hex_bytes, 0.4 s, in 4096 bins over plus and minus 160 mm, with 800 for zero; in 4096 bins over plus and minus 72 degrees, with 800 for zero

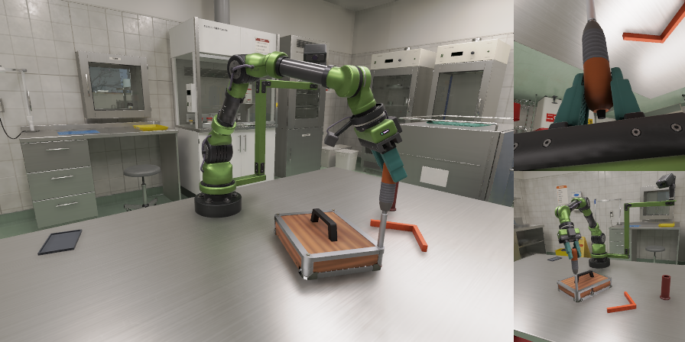R 302 149 585, 51 86 1, -3 0 100, 30. Camera 386, 0 25 97, 100 -1 0

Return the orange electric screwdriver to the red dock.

7C48037A97EE7FF7E1C9A
